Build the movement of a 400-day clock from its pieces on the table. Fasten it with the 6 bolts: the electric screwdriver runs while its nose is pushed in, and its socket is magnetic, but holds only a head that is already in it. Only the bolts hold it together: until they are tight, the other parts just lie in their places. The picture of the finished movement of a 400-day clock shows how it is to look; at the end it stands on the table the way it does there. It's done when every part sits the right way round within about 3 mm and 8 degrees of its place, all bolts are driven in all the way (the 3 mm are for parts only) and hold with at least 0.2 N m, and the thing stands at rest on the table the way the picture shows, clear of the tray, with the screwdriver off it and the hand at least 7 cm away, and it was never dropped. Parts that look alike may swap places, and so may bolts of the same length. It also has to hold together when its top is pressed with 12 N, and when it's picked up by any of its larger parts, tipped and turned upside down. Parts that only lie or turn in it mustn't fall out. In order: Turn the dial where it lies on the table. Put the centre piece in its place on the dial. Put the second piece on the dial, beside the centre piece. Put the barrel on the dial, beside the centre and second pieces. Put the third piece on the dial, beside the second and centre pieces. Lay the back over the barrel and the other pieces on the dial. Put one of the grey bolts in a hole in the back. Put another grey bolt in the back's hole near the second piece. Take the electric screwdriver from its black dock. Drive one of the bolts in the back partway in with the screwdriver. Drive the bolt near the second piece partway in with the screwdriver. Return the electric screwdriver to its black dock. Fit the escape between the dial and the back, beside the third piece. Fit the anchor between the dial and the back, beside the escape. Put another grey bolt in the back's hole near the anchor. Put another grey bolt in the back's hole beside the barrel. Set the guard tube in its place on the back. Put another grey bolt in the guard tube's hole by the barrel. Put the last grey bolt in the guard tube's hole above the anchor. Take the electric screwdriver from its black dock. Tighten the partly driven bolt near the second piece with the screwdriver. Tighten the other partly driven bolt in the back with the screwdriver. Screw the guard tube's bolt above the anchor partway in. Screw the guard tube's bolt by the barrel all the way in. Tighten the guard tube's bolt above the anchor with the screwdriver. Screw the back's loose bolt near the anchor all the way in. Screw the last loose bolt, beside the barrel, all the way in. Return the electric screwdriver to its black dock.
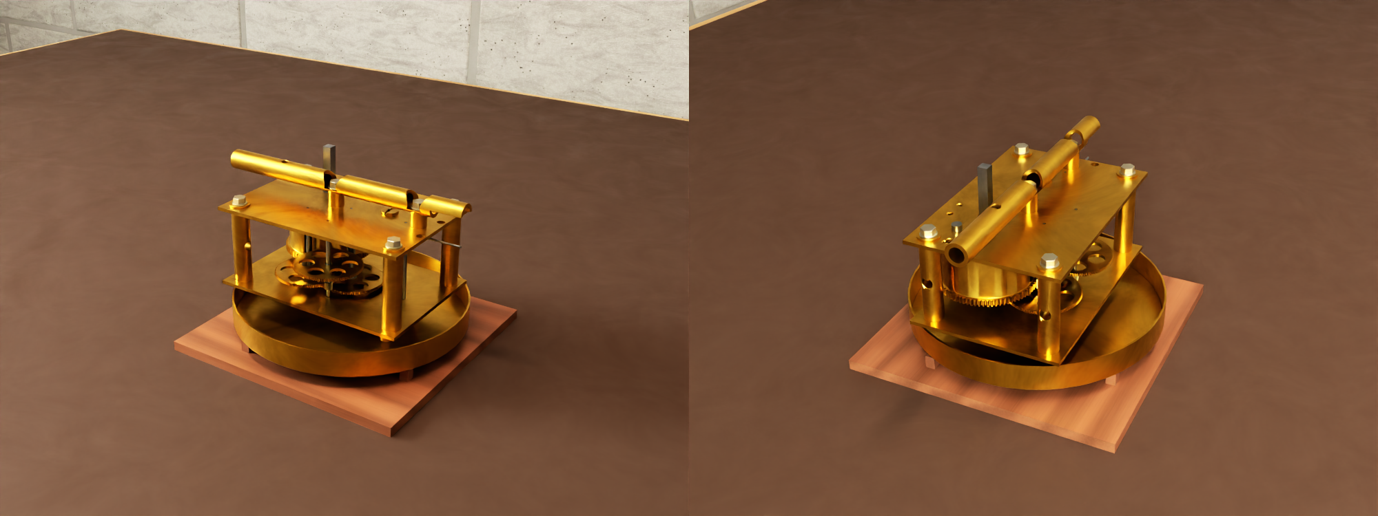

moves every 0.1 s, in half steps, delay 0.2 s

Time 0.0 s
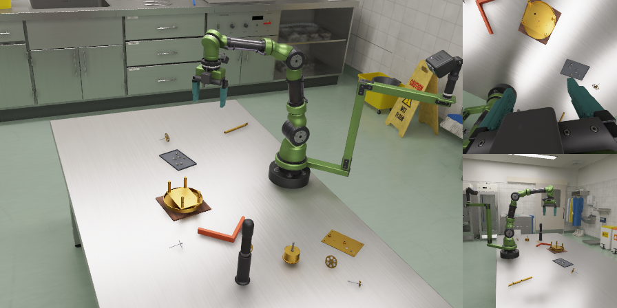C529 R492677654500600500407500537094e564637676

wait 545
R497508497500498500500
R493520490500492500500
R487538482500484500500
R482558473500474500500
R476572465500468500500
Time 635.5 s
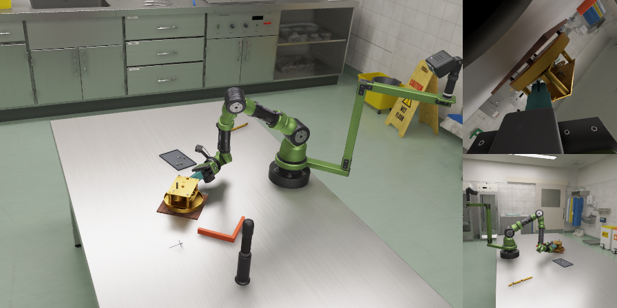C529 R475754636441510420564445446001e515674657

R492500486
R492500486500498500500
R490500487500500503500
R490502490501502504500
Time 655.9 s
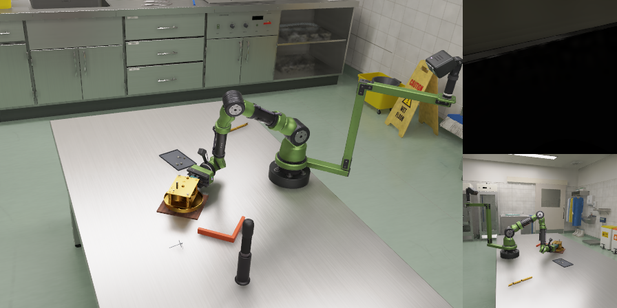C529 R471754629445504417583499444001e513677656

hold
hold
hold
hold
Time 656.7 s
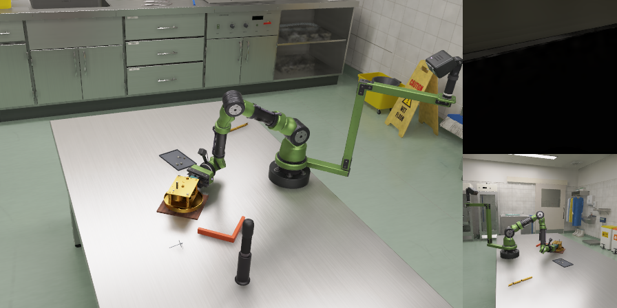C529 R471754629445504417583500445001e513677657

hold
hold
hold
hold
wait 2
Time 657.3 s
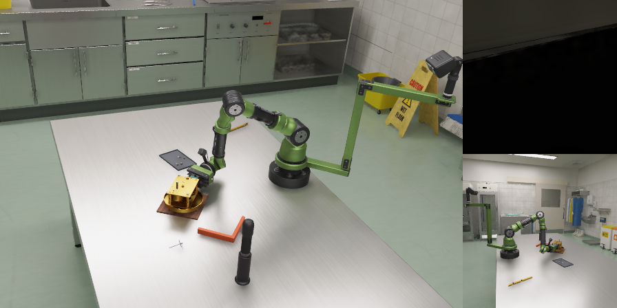C529 R471754629445504417583500445001e513677657

hold
hold
hold
hold
hold
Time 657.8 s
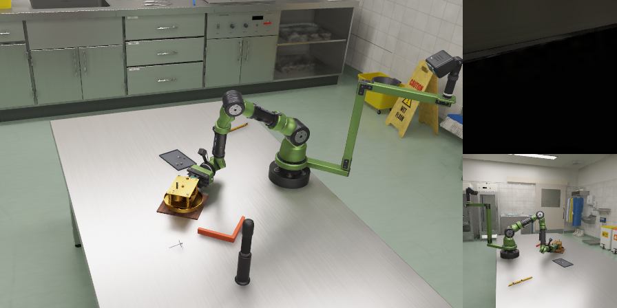C529 R471754629445504417583500445001e513677657

hold
hold
hold
hold
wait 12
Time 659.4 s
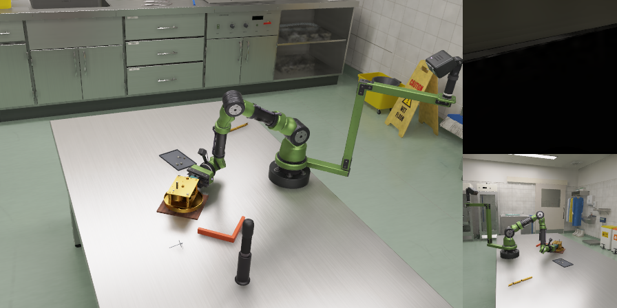C529 R471754629445504417583500445001e513677657

hold
hold
hold
hold
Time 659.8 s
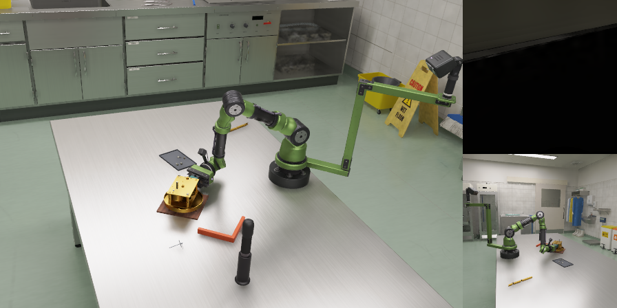C529 R471754629445504417583500445001e513677657

hold
hold
hold
hold
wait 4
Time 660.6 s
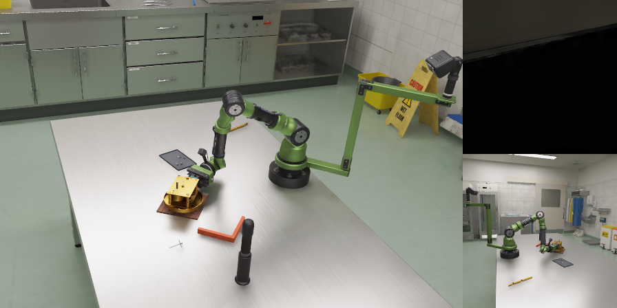C529 R471754629445504417583500445001e513677657

hold
hold
hold
hold
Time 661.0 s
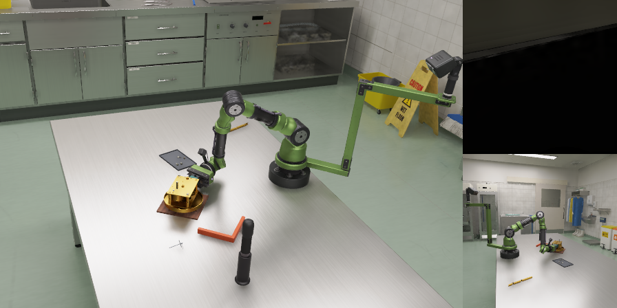C529 R471754629445504417583500445001e513677657

hold
hold
hold
R500500500500500500514
R500500500500500500507
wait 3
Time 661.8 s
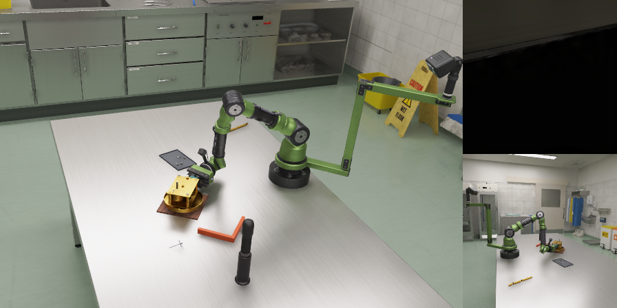C529 R471754629445504417583500445001e513677657

hold
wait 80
R503500506
R510498516
R515498524
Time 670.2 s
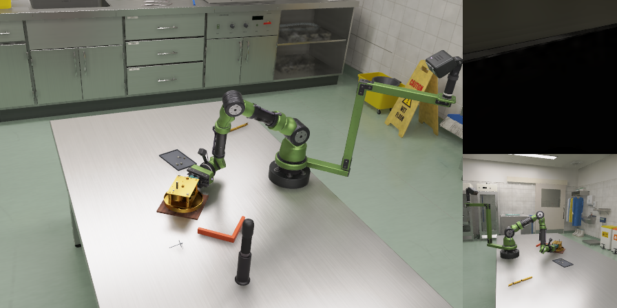C529 R471754629445504417583500445007e513677657

R521498527
R527494533
R538486538503498500500
R545466531506494503500
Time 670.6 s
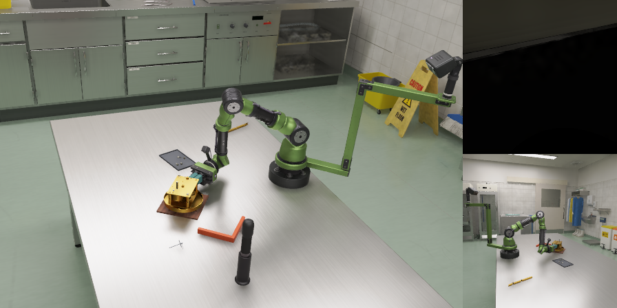C529 R475753634445504417583500445007e512676660

R551444511511490506500
R554430495514486509500
R554428483514484509500
R550426479518482510500
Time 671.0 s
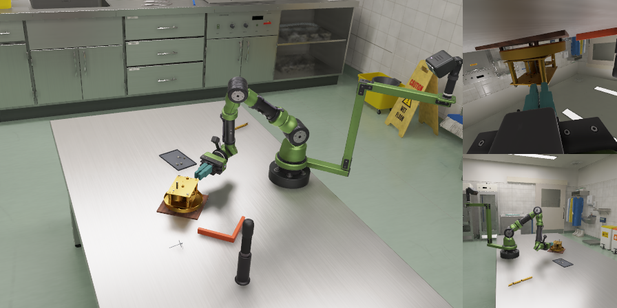C529 R485744639449508415586505449007e517667666

R544422473524478513500
R540420469531476514500
R533422465535476516500
R520426460540480517500
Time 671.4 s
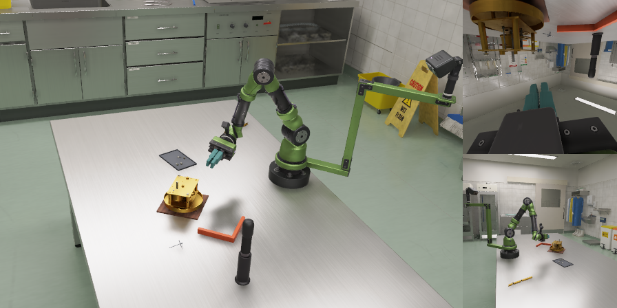C529 R496728634461519410591520464007e539648665

R506434458542484520500
R493442453544488519500
R479450448548492517500
R466460443549498519500
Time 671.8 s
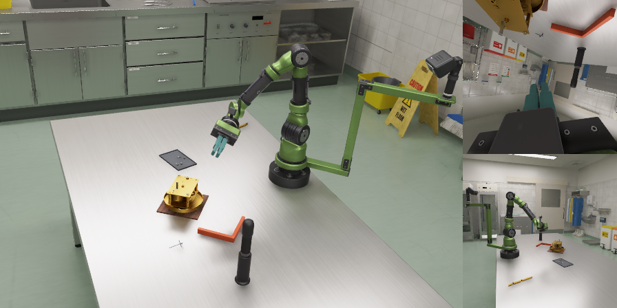C529 R499712625469541414591540486007e571636681

R459474439547504516500
R459488436544508513500
R461502435540512509500
R463512435534514506500
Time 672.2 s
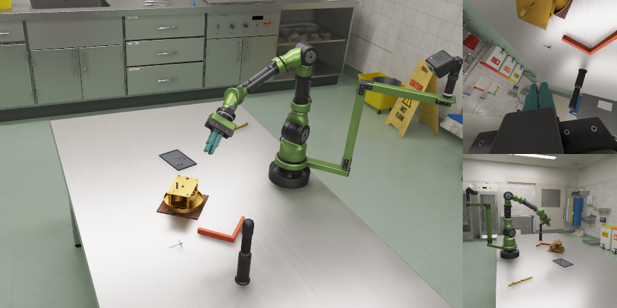C529 R492705612464565433585552504007e577636685

R469522435531516503500
R478536432533518499500
R485552433533518496500
R490564439531516494500
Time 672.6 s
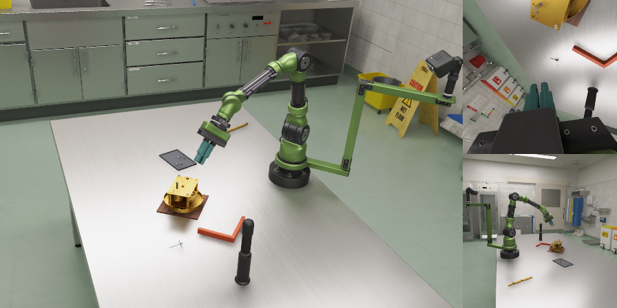C529 R485708597456578456584553510007e568637671

R497570443527514493500e478542395
R503574443524510493500
R504576442520508492500
R502576445517506492500
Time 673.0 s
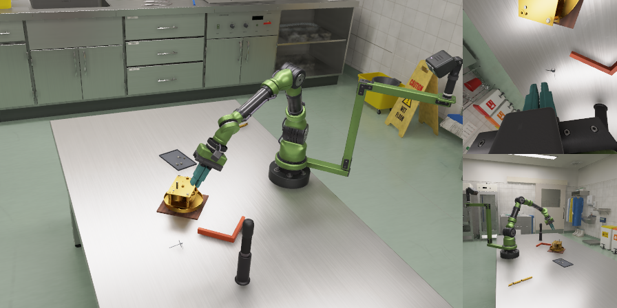C529 R484722583456588480588547512007e561644649

R497574446514502494500
R492574449511502494500
R486576455509502494500
R485574459507500496500
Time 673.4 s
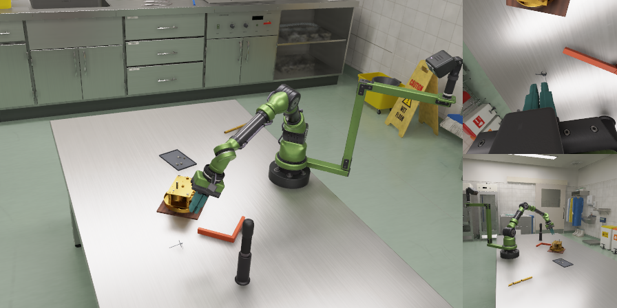C529 R484738571461592493590540515007e556657631

R486566469504500499500
R486550483501500499500
R489530494
R496514499
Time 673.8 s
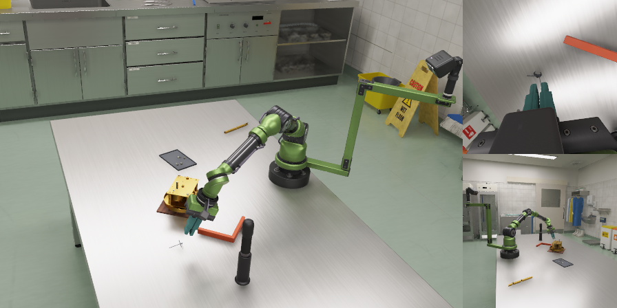C529 R481754563463593498592537516007e550673620

R499502499
hold
hold
hold
hold
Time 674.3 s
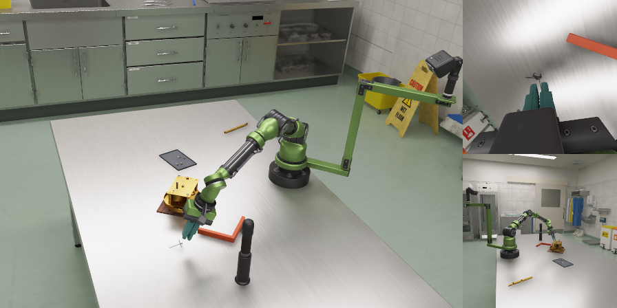C529 R479756563464593498592536516007e549676619

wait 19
R499506493
R497512483501500501500
R497518477
R497520477
R494522483
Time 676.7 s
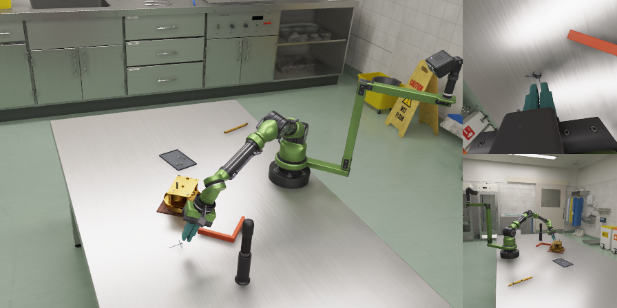C529 R479757561463593498592537516007e548678618

R490524490
R492522494
R494516497
R497510497
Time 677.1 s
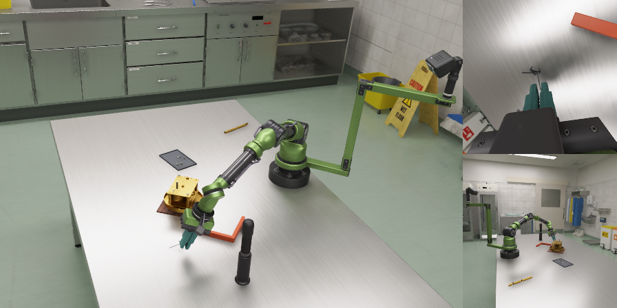C529 R478762558463593499592537516007e546685615

hold
R500500500
hold
hold
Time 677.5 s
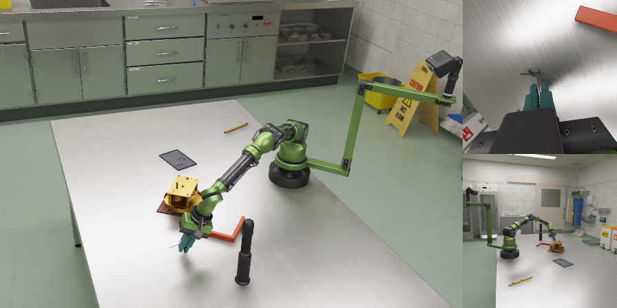C529 R477765557463593498592537516007e545687615

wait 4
R500500500501500499497
hold
hold
R500500500500500500509
R500500500500500500497
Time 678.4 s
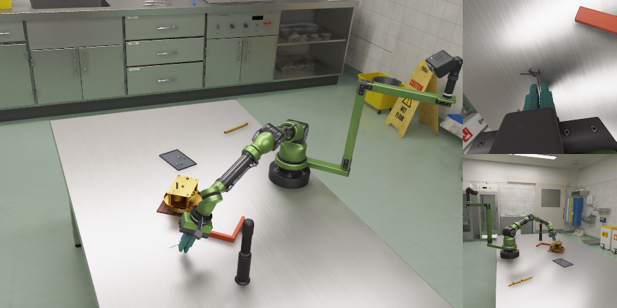C529 R477764557463593499592536516007e545687615

hold
hold
hold
hold
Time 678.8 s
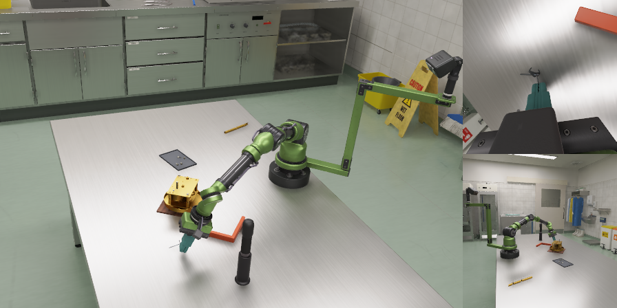C529 R477764557463593499592536516000e545687615

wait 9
R500500500500500500514
R500500500500500500509
hold
hold
hold
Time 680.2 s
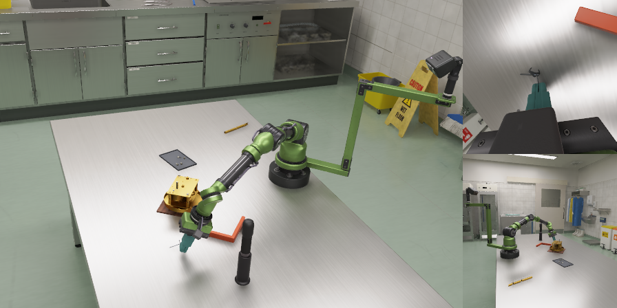C529 R477764557463593499592536516000e545687615

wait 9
R500500500500500500497
hold
hold
R500500500500500500509
R500500500500500500497
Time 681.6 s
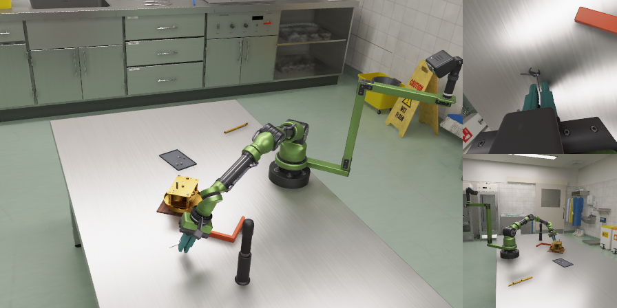C529 R477764557463593499592536516008e545687615

hold
hold
R500500500500500500497
hold
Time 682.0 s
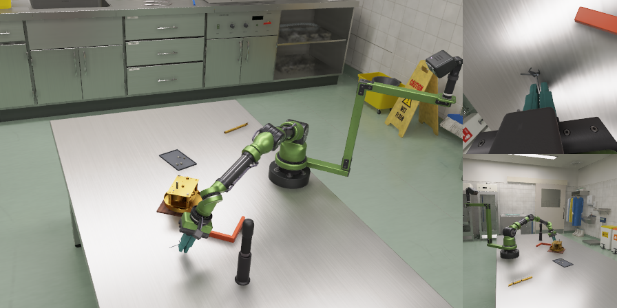C529 R477764557463593499592536516006e545687615

hold
hold
hold
hold
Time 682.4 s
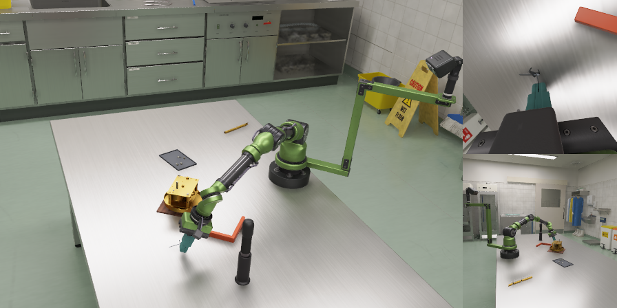C529 R477764557464593499592536516000e545687615

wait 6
R500498500
R500494500
R500486497
R500476497
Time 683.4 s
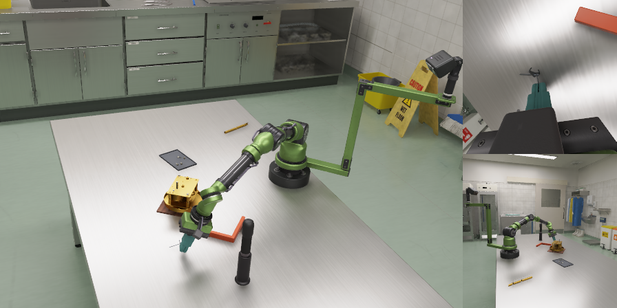C529 R477764557464593499592536516000e545687615

R501472499
R501474501
R501482501
R500490500
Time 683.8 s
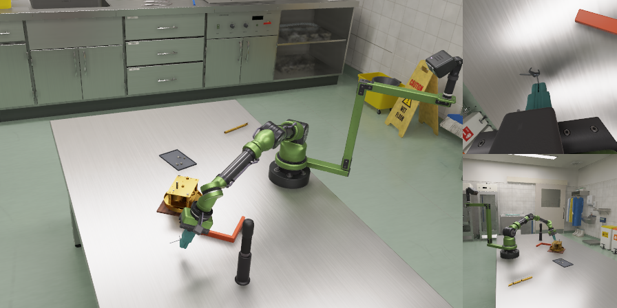C529 R477759557463593499592536516000e546685615

R500496500
hold
hold
hold
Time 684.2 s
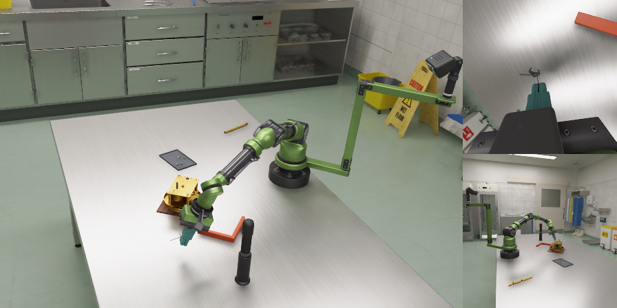C529 R477757557464593499592536516000e546684616

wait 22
R501490507500498497500
R504476518499496490500
R511460534496496479500
R517446548494494469500
R528440559489490460500
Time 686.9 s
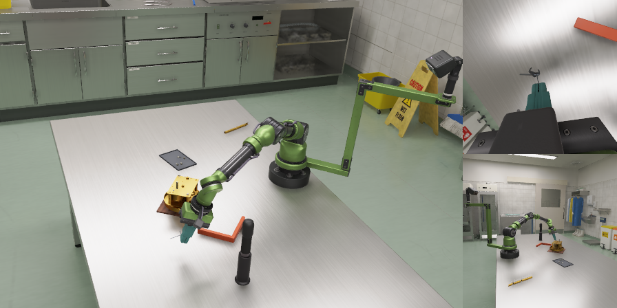C529 R478755559466594498593533517000e545681618

R542442562480488455500
R552450561472488455500
R558456558463488457500
R558466552456492465500
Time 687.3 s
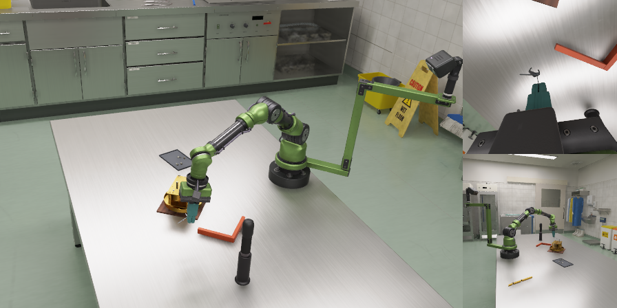C529 R484743571494599488597509522000e541666631

R558476550452496472500e497446599
R555492550448502481500
R554506551446508491500
R545526554450514501500
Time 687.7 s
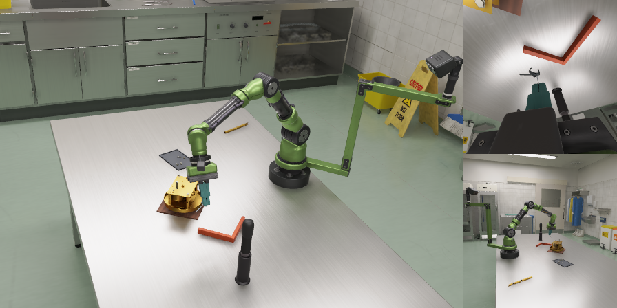C529 R496735582520589458596492528000e539652651

R535542558460518508500
R528560554473518513500e494498525
R522574545483516511500e480512497
R514574528491510508500
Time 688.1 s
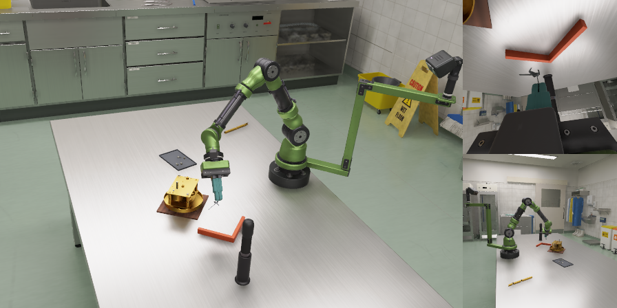C529 R506740594515567428598501521000e541646668

R506560511497506506500
R500540503
R499522501500500500500
R499512501
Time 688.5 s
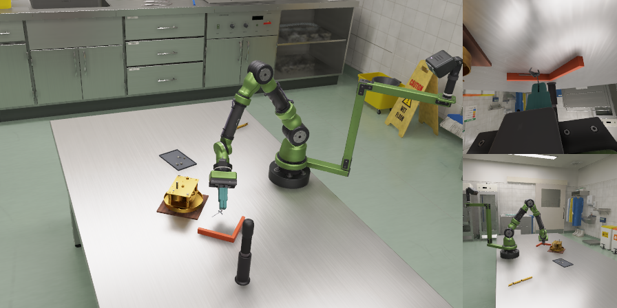C529 R509755601504562421599509512000e535650667

R500510500
R499508499
hold
R500502500
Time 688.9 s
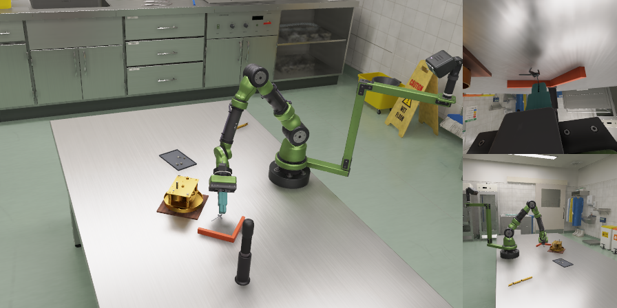C529 R509759601504562421599509512000e531652666

hold
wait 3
R500502500500500500509
hold
hold
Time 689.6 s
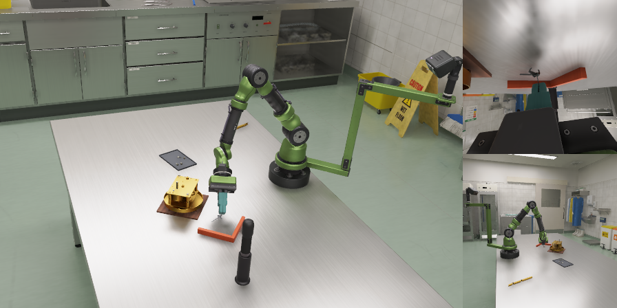C529 R509759601504562421599509512000e531653666

hold
hold
hold
hold
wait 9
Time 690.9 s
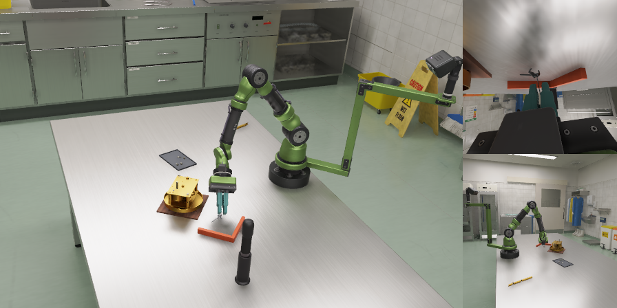C529 R509759601504562421599509512009e531653666

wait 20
R501500501
R503494508
R501488518
R499482524e521484504
R499476527500498500500e528482497
R504472521501490504500
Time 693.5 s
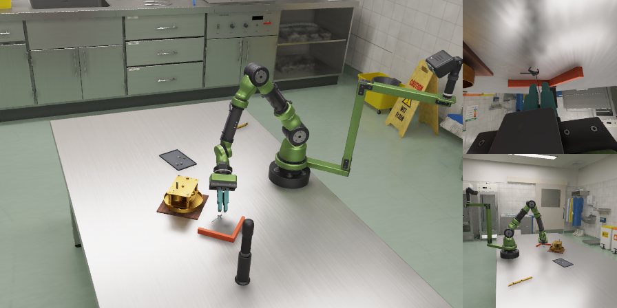C529 R509758604504562421599509512009e532652667

R510472516503480508500
R517478500504466513500
R521484485506454517500
R526486477507448521500
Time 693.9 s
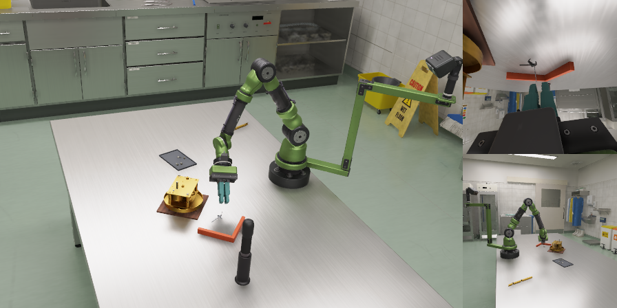C529 R510752608509563423597513522009e538648668

R524490482508448523500
R521494487508448520500
R518496490510448518497
R514496492511448520500
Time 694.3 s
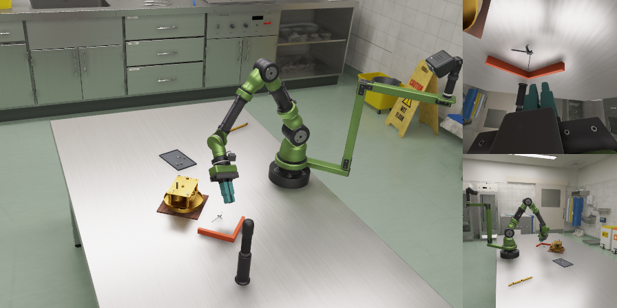C529 R515749604527570434578525558009e541647666

R511496494511448520500
R508498497513450521509
R503502500513450521500
R497502503513450521500
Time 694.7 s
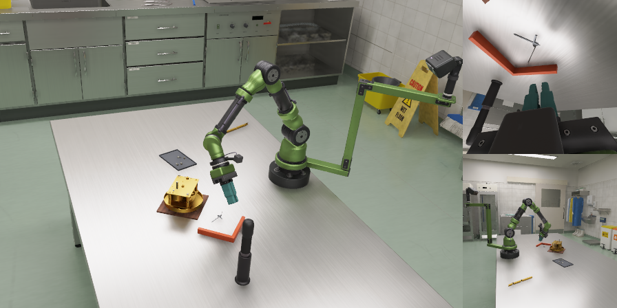C529 R518748602538580453546528585009e541647662

R493502501514450523500
R489504500515450521500
R486504500517450523500
R482504499517452523500
